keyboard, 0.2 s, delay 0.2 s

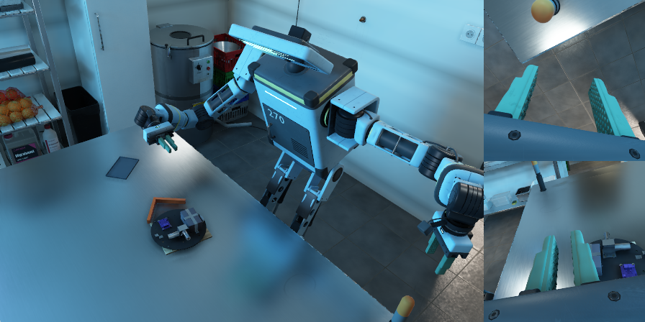R -223 858 1210, 62 19 -76, -77 0 -63, 16. L 541 778 649, -1 100 0, 1 0 100, 56. Base. Camera 1113, 3 60 80, 100 -5 0

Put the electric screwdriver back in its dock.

esc
